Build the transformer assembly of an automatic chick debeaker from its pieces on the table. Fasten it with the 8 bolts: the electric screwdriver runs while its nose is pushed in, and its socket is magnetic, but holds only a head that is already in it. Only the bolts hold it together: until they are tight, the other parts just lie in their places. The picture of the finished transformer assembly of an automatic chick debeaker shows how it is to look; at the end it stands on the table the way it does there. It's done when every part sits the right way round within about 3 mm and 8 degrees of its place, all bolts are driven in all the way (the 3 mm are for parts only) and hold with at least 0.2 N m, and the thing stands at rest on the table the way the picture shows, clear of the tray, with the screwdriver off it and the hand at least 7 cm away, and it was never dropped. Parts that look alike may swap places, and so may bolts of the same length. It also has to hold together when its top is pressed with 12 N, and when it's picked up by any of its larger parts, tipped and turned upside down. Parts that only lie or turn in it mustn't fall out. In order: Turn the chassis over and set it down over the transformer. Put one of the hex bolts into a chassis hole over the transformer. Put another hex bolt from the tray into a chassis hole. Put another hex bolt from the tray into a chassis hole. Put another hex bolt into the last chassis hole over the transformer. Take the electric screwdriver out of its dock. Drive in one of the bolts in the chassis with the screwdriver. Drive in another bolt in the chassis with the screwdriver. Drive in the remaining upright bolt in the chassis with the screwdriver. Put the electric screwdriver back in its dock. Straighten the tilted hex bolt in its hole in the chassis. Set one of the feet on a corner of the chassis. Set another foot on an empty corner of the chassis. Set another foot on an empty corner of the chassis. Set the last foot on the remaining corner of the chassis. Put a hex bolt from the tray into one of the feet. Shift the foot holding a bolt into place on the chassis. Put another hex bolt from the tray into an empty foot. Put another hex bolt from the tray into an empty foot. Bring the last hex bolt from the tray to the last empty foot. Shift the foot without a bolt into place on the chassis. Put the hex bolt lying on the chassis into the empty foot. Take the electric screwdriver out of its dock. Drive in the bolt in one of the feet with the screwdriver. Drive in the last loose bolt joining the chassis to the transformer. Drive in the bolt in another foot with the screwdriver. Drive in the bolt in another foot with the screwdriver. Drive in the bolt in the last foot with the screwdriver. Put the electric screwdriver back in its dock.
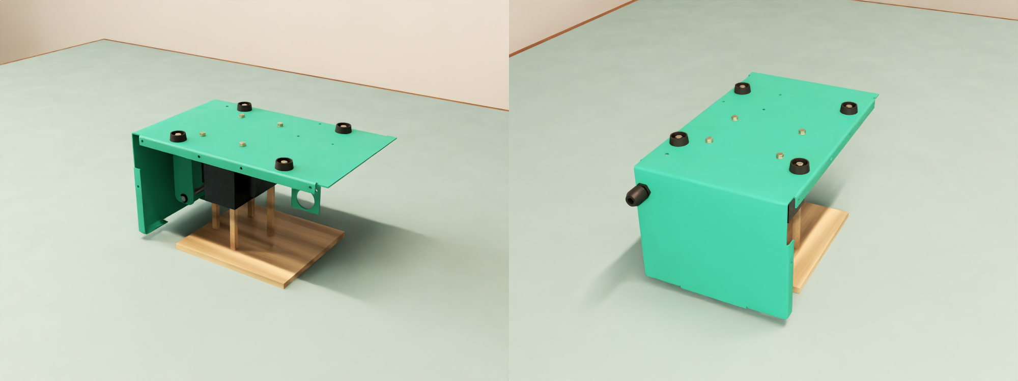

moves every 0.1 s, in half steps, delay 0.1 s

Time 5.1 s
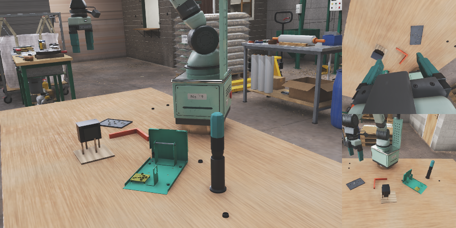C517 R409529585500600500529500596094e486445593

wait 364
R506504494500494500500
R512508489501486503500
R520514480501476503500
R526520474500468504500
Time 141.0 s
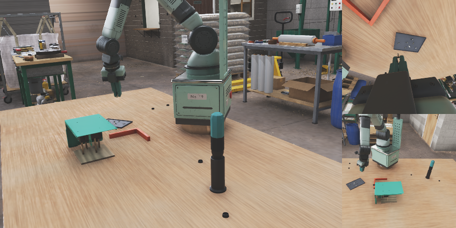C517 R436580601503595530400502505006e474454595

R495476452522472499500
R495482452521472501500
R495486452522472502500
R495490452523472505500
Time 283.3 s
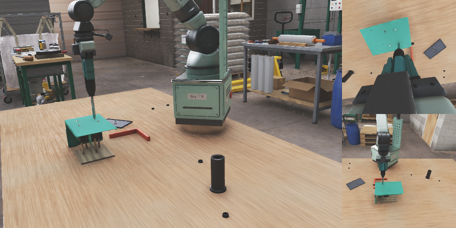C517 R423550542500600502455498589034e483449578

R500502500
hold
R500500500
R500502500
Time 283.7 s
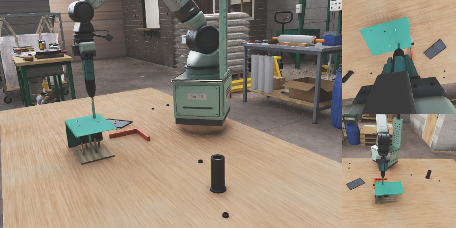C517 R423551542500600502455498589034e482450578

R500504500
hold
R500506500
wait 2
R500506500
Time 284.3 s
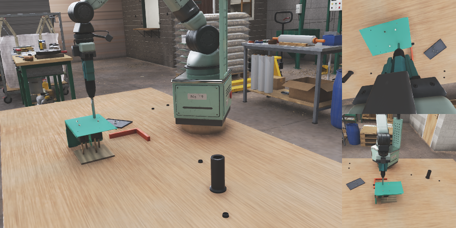C517 R423551542500600502455498589034e482450578

hold
hold
R502506501
hold
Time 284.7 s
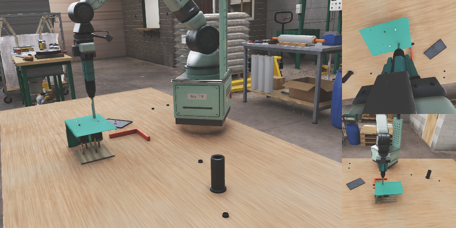C517 R423551542500600502455498589034e482450578

hold
R500506500
hold
hold
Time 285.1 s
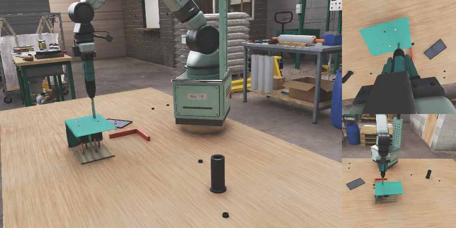C517 R423551542500600502455498589034e482450578

hold
hold
hold
R500506500
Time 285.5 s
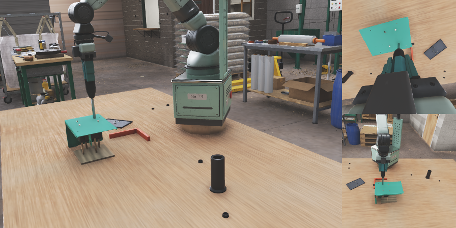C517 R423552542500600502455498589034e482450578

hold
hold
R502506501
hold
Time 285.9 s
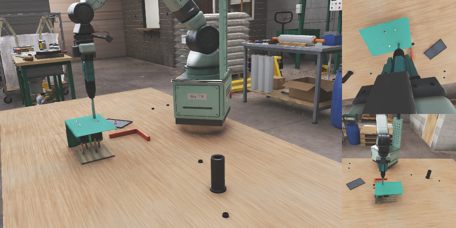C517 R423552542500600502455498589034e482450578

hold
hold
R500506500
hold
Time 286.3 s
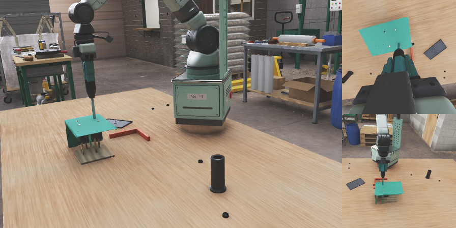C517 R423552542500600502455498589034e482450578

hold
hold
hold
R500506500
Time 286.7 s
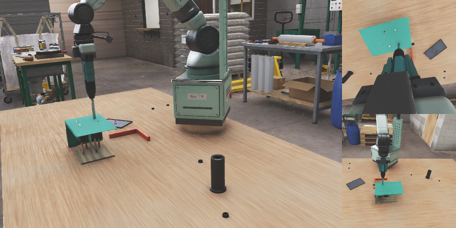C517 R423552542500600502455498589034e482450578

hold
hold
hold
R502506501
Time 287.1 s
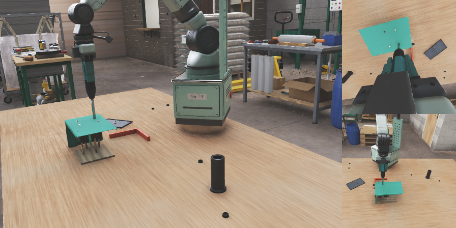C517 R423552542500600502455498589034e482450578

hold
hold
R500506500
hold
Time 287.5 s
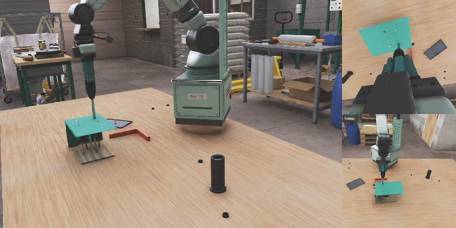C517 R423552542500600502455498589034e482450578

hold
hold
hold
hold
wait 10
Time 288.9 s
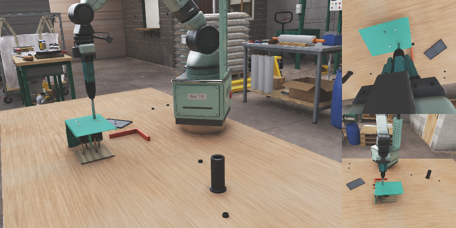C517 R423552542500600502455498589034e482450578

hold
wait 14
R500500500
R500490500
R502478501
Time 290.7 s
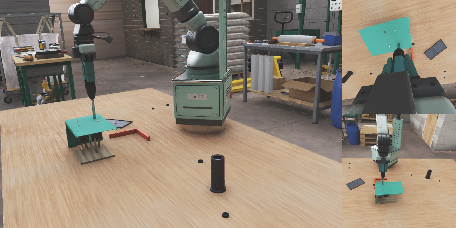C517 R423552542500600502455498589034e482450578

R498466499500502500500
R490454496500506500500
R480458490500512500500
R466474483498522499500
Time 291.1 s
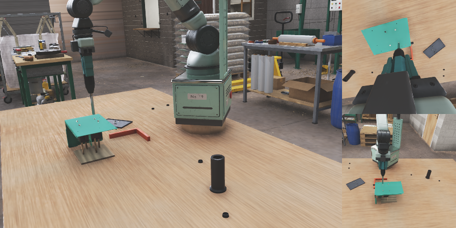C517 R422546542500600502457498590034e484449579

R456490477497528501500
R453498477497530501500
R457498478497528501500
R467498484499520502500
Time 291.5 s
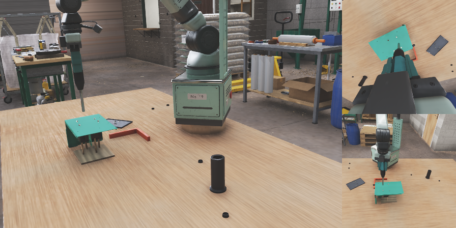C517 R414543537500600501475500597034e479453575

R480498490500512500500
R492498495500506500500
hold
hold
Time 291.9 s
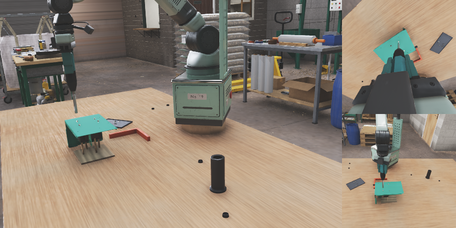C517 R409543535500600500486500599034e475456573

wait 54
R500500500
R498506499
R498510499501500498500
R500510500
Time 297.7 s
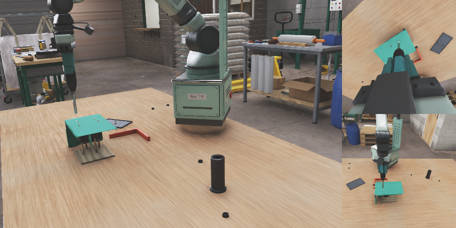C517 R409543535500600500486500599034e475457573

R500508500501500498500
R498508499
R498508499
R500508500
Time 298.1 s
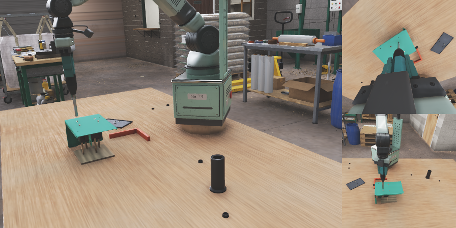C517 R408546535502600501486499599034e474458572

R500510500
R498510499
R498508499
R500504500
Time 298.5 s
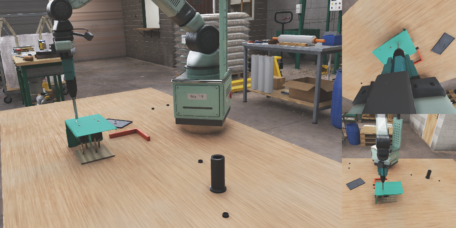C517 R408549534502600501486499599034e473459572

R500504500
R500502500
R500502500
R500502500
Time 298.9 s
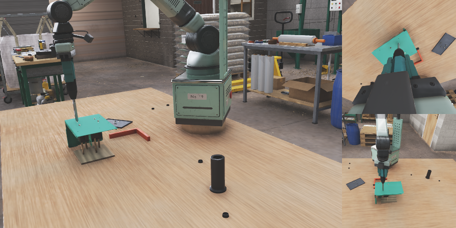C517 R408550534501600501486499599034e473460571

hold
R500500500
hold
R500502500
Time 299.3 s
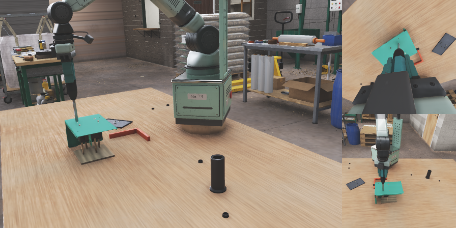C517 R408551534502600501486499599034e472460571

R500504500
hold
R500506500
hold
R500506500
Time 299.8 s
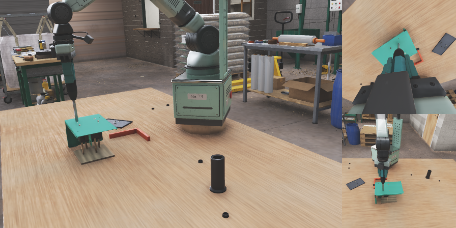C517 R408551534502600501486499599034e472460571

hold
R500506500
hold
R500506500
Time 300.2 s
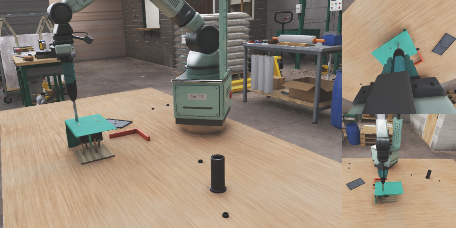C517 R408551534502600501486499599034e472460571

hold
R500506500
hold
R500506500
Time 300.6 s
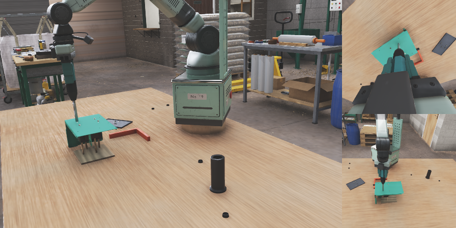C517 R408551534502600501486499599034e472460571

hold
R500506500
hold
R500506500
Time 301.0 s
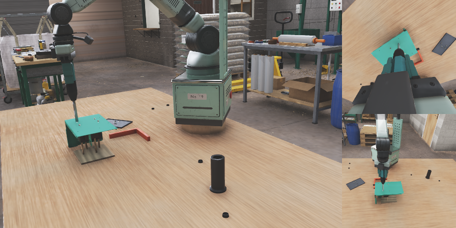C517 R408551534502600501486499599034e472460571

hold
hold
R500506500
hold
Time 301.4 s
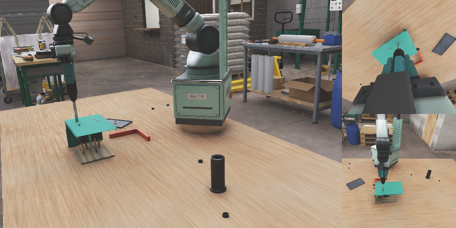C517 R408552534502600501486499599034e472460571

hold
R500506500
hold
hold
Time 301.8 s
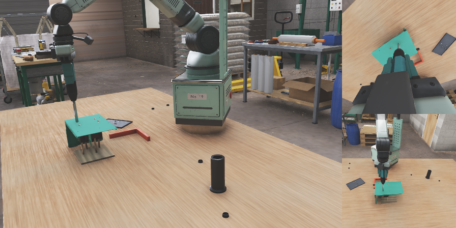C517 R408552534502600501486499599034e472460571

R500506500
hold
hold
R500506500
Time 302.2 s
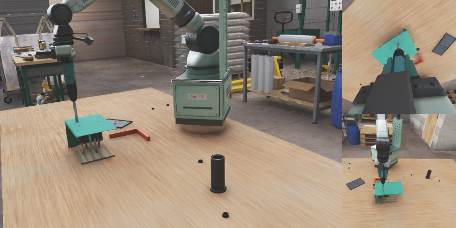C517 R408552534502600501486499599034e472460571

hold
R500506500
hold
R500506500
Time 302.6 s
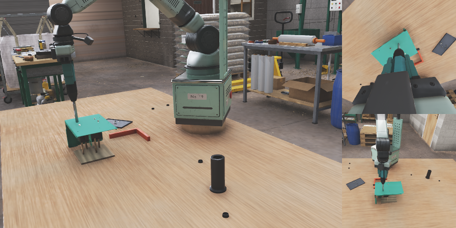C517 R408552534502600501485499599034e472460571

R500506500
hold
hold
hold
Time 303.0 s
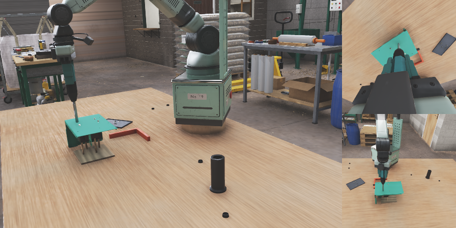C517 R408552534502600501486499599034e472460571

R500508500
hold
hold
hold
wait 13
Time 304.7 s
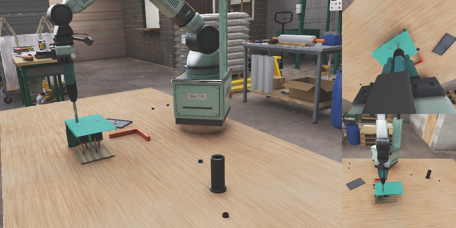C517 R408552534502600501486499599034e472460571

hold
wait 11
R500502500
R500494500
R500480500
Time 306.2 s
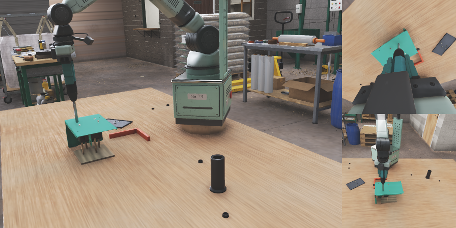C517 R408551534502600501486499599034e472460571

R502468501
R509456501500494500500
R518456497500486500500
R534470495500476500500
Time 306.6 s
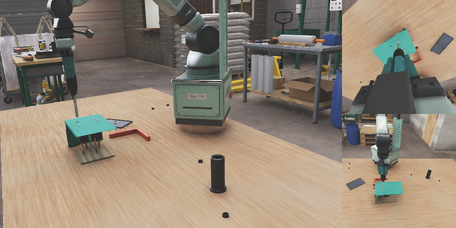C517 R410544534502600501481499598034e475457573

R544486494500470500500
R547496497499468502500
R548498495499466502500
R547498497500466500500
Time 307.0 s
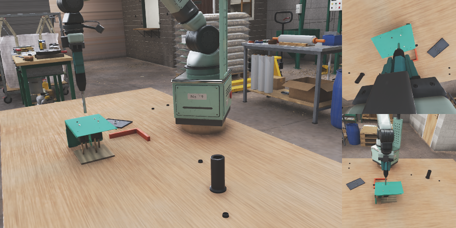C517 R420543533500600501458499591034e482451575

R548498495498468499500
R537496497498474499500
R525496497500482500500
R513498499500490500500
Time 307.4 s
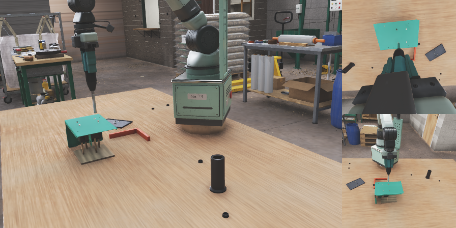C517 R428543533500600500442500582034e485448577

hold
hold
R500496500
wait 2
R500498500
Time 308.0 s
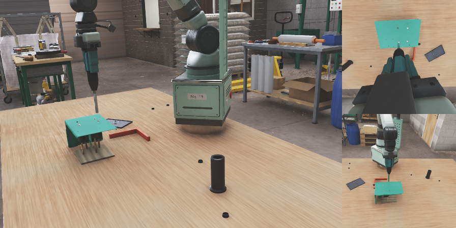C517 R429543532500600500440500580034e486447577

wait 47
R500498500
R500502500
R500506500
R499508502
R499510502
R499510502
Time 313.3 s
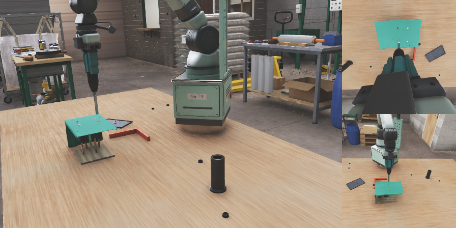C517 R429544533500600500440500580034e486448577

R500510500501500498500
R500508500
R500508500
R499508502498500499500
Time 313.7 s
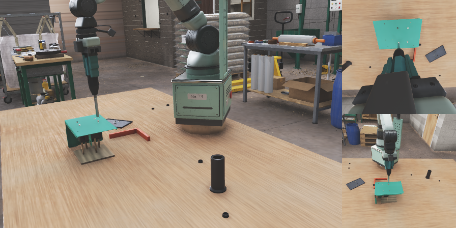C517 R429547533501600500440500580034e484449577

R499508502
R498508499
R500506500
R500504500
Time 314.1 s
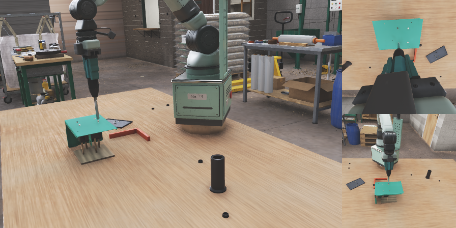C517 R428549533502600499440501580034e483450577

R500502500
R500502500
R500502500
R500502500
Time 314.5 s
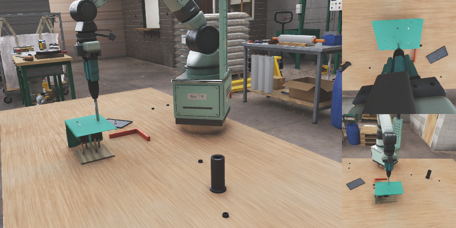C517 R428550533502600499440501580034e483450576

hold
R500502500
R500504500
hold
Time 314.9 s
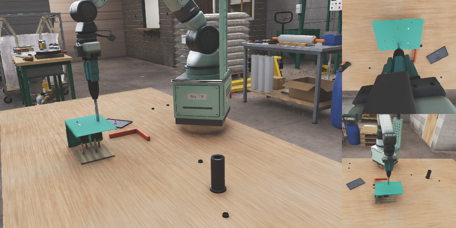C517 R428551533502600499440502580034e483450576

R500504500
R500506500
hold
R500506500
hold
